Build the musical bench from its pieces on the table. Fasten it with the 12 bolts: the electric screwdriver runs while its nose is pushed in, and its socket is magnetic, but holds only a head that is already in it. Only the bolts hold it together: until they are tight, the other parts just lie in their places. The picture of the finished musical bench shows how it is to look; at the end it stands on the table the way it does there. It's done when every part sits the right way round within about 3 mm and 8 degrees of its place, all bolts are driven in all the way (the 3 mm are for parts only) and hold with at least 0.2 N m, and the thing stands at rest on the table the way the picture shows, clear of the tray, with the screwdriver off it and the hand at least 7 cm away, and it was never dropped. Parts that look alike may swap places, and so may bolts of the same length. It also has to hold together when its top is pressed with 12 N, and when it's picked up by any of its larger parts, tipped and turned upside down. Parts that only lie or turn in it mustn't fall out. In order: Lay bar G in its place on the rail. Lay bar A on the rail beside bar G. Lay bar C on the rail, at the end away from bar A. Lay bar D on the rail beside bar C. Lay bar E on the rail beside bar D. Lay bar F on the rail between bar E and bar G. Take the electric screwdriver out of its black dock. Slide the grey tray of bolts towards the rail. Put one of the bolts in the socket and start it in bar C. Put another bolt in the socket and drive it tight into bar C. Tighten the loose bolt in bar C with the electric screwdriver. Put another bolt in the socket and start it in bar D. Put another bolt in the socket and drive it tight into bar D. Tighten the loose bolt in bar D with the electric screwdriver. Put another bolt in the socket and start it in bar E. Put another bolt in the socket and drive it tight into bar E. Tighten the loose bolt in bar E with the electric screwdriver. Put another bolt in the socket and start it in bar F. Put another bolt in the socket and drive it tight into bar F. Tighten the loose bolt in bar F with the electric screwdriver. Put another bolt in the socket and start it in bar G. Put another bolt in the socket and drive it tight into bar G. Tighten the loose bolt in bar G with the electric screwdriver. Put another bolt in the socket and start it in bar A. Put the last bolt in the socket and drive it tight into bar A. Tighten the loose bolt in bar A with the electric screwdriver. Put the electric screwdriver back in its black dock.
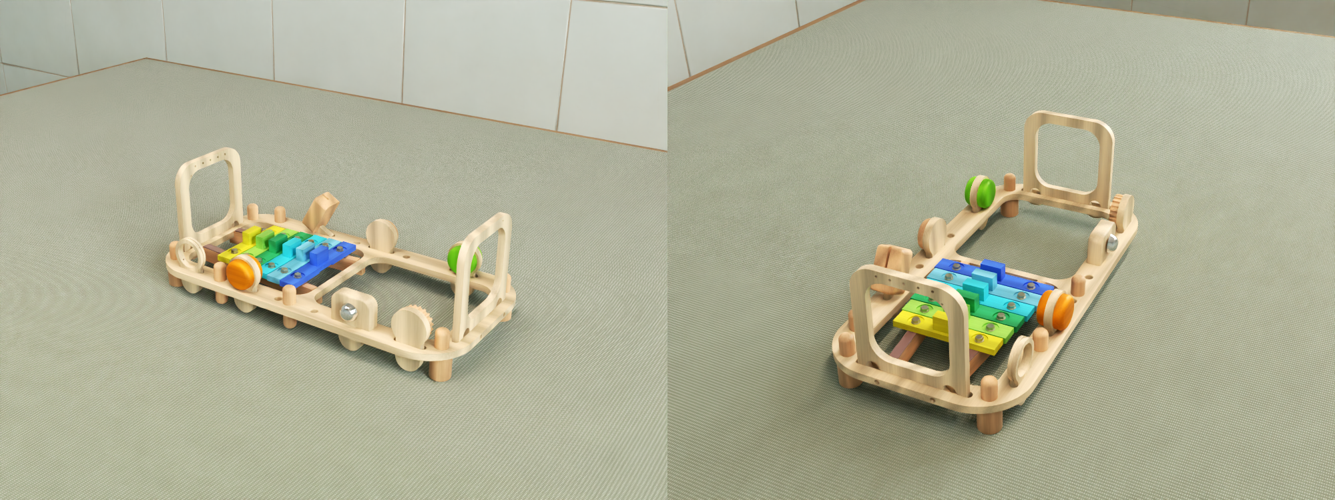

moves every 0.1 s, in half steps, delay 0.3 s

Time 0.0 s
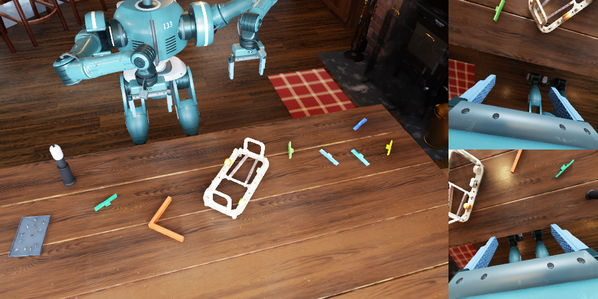C546 R442704480501600497403500475110e373675500 L524706537500600499404500473110e549648608

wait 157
R500496500 L500496500
R500486500 L500486500e500486500
R500472500e500470500 L500472500e500470500
R500458500e500456500 L500458500e500454500
R500446500e500446500 L500448500e500446500
R500438500e500438500 L500438500e502438500
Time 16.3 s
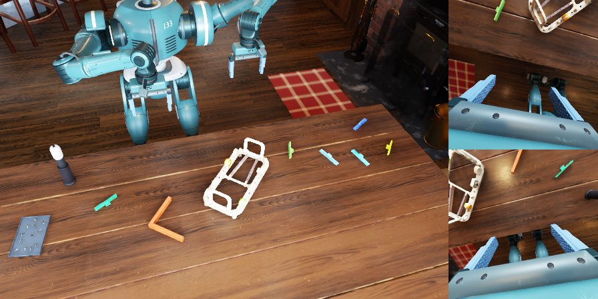C546 R442702480501600497403500475110e373674500 L524703537500600499404500473110e549647609

R500436500e500434498 L500434500e504434499
R500438500e500436498 L500436500e506432499
R500444500e499442496 L500444500e508436498
R500452500e499452496 L500454500e512444498
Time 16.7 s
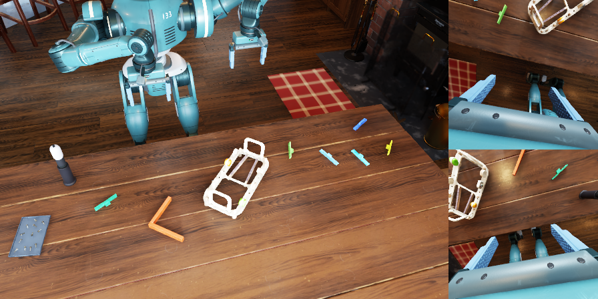C546 R442691480501600497403500475110e373663500 L524692537500600499404500474110e548637609

R500466500e499466494 L500468500e514458497
R500484500 L500484500e514474497
Re499496496
hold
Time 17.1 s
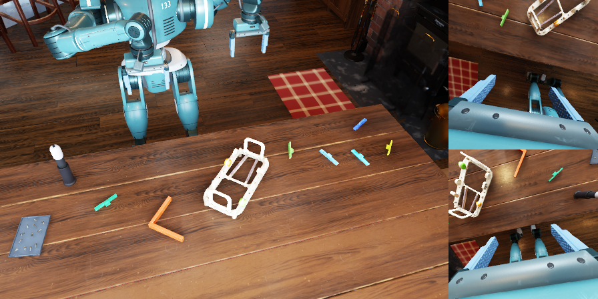C546 R442679480501600497403500475110e373651501 L524681537500600499404500473110e548625609

hold
R500496500
hold
hold
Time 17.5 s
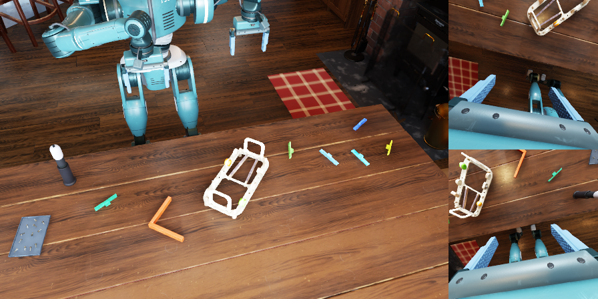C546 R442679480501600497403500475110e373649500 L524680537500600499404500473110e549622608

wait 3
B500501500
B501503500
B502506500
B502509500
B503512500
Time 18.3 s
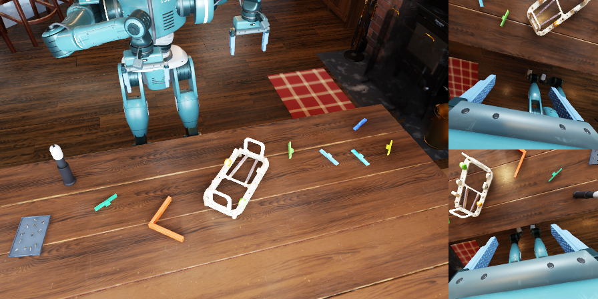C546 R442678480501600497403500475110e373649500 L524679537500600499404500473110e549622608

B503515500
B504518501
B505521501
B506524500
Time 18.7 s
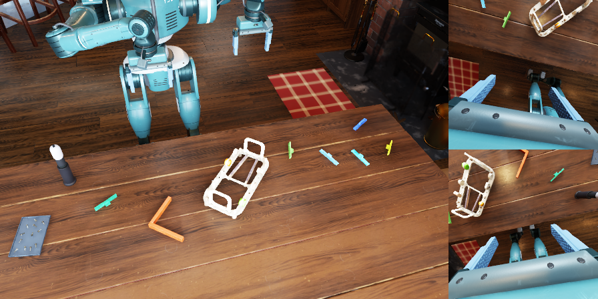C546 R446678480501600497403500475110e377649500 L528679537500600499404500473110e553622609

B506526500
B506528500
B507530501
B507532501
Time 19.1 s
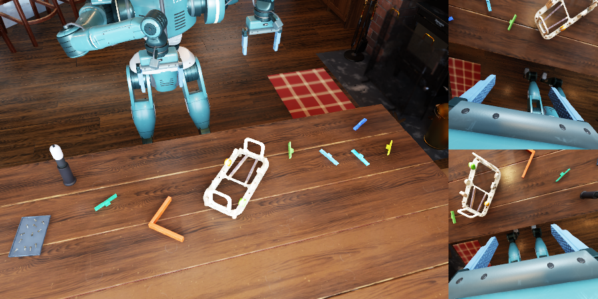C546 R456678481501600497403500475110e388649500 L538679537500600499404500473110e564622609

L502500500 B508533501
B508535500
B509537500
B509539501
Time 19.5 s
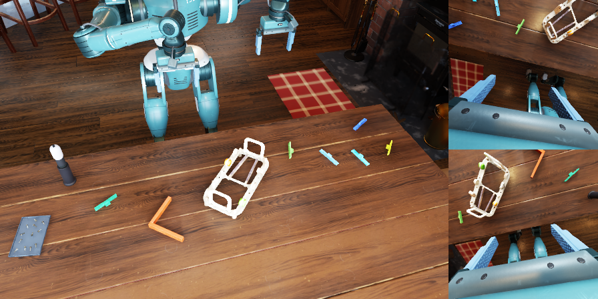C546 R468678481501600497403500475110e398649501 L550679538500600499404500473110e574622610

B509539501
B509540501
B510541500
B510541500
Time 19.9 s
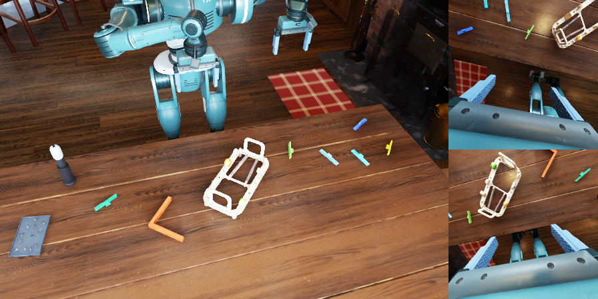C546 R484678482501600497403500475110e414649501 L566679539500600499404500473110e590622611

B510541501
B509541501
B509541501
B509541500
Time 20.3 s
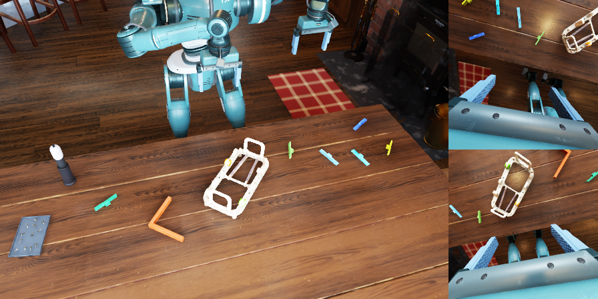C546 R502678483501600497403500475110e432649502 L583679540500600499404500473110e608622612

B509540501
B509538501
B509537501
B509536500
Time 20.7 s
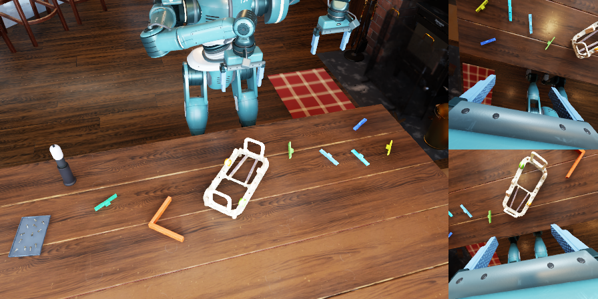C546 R520678484501600497403500474110e450649503 L601679541500600499404500473110e625622613

B508535500
B508533500
B507530501
B507528501
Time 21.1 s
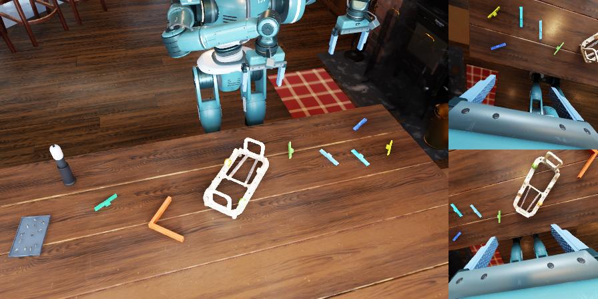C546 R536678485501600497403500474110e466649503 L617679542500600499404500472110e642622614

B506526501
B506525500
B505522500
B504519500
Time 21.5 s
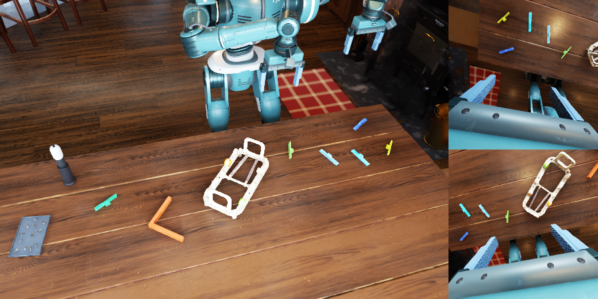C546 R550678485501600497403500474110e480649504 L631679543500600499404500472110e655622615

B503516500
B503513500
B503510500
B502507500
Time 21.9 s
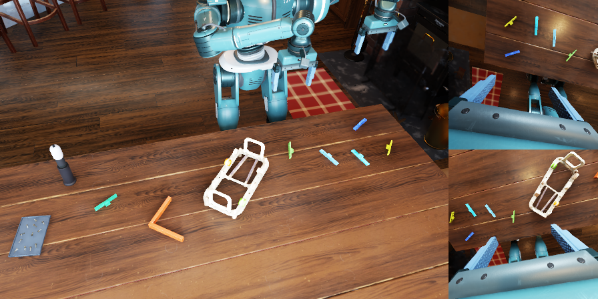C546 R560678486501600497403500474110e490649505 L641679543500600499404500472110e665622615

B501504500
hold
hold
hold
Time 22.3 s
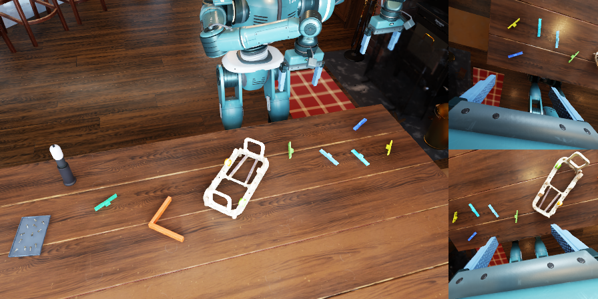C546 R564678486501600497403500474110e494649505 L645679544500600499404500472110e669622615

hold
hold
hold
hold
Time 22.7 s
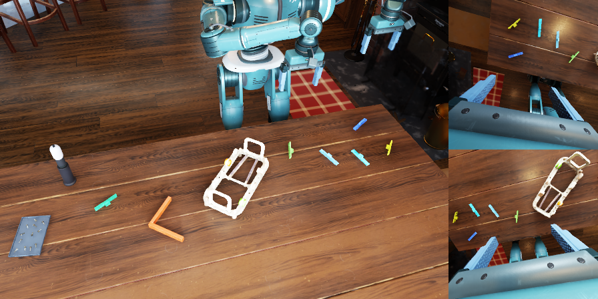C546 R564678486501600497403500474110e495649505 L646679544500600499404500472110e670622616

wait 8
R502502502502502498500
R507502507505504493500
R512504512508504488500e492504500
R519504515509508484500
R524504520512512479500e485508499
R529502525518514476500e481510497
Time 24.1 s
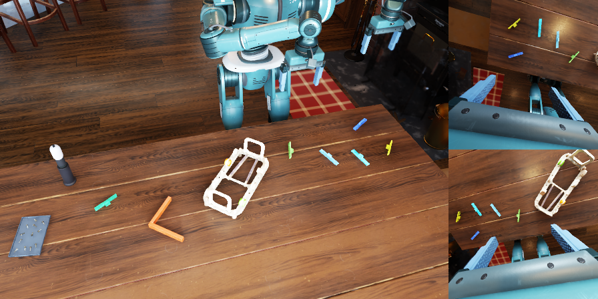C546 R565679487504600499403504476110e494650505 L646679544500600499404500472110e670622616

R532500529523516471500e477512498
R537494536529520468500e473514499
R538486538534526465500e469518500
R540472541540528464500e468518502
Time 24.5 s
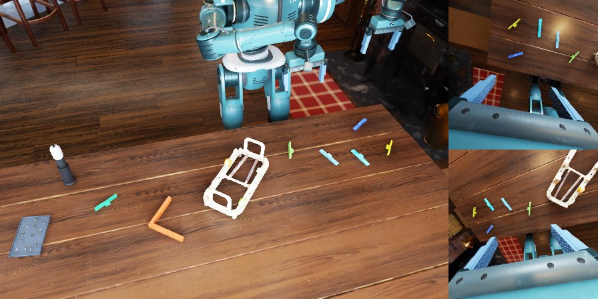C546 R571679491520598508403521485110e491651504 L646679544500600499404500472110e670622616

R540466541548532462500e464522503
R540450539554536461500e462522503
R535436534562538462500e458522506
R528428527570540462500e457526508 Le500506500
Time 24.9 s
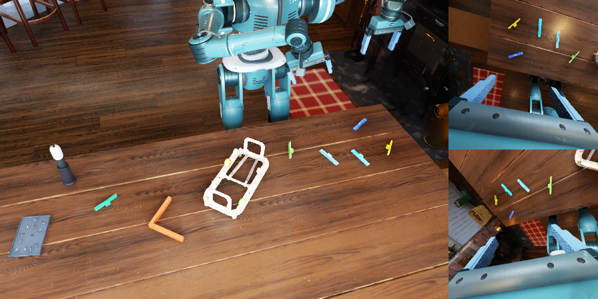C546 R579675499546585526411545512110e485655504 L646680544500600499404500472110e670622615

R521416514576542463500e453526509
R512410500585544467500e453528511 Le494514503
R503398481592544468500e452524513
R489400463598542469500e450524518 Le500492500
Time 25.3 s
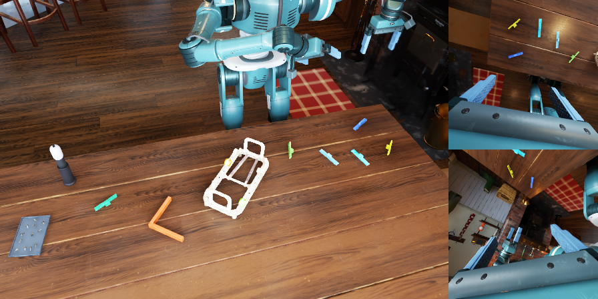C546 R585662505575552541435549558110e477659505 L646680544500600499404500472110e670620615

R477412445604540470500
R466422427610540471500e447522522
R453446411615538474500
R442462397619536473500
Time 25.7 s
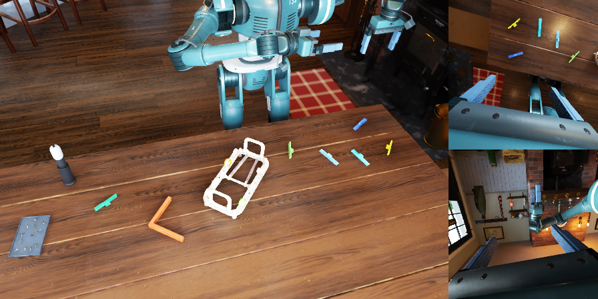C546 R584642500594506533467506594110e467664508 L646679544500600499404500472110e669623616

R432488391621536473500
R424518390619536475500
R419546395619536475500
R413576407619536475500
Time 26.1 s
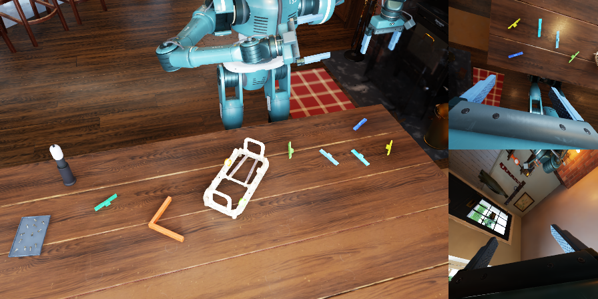C546 R574632482596474495486434574110e456669513 L646679544500600499404500472110e669623616

R410602424617538476500e456512537
R408620444616540478500
R406630467610542481500
R404630488605546484500
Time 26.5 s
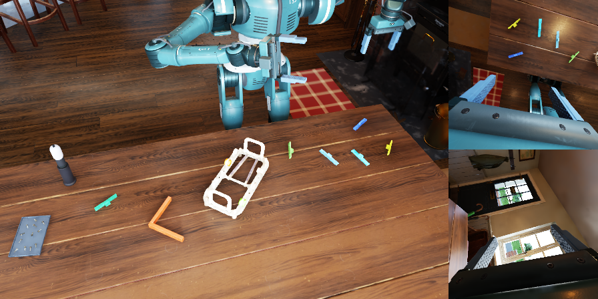C546 R556644462584482449480402501110e446670520 L646679544500600499404500472110e669622616

R403624506599548485500
R405618524593550488500
R409610544588548493500e477498527
R414598559581546497500
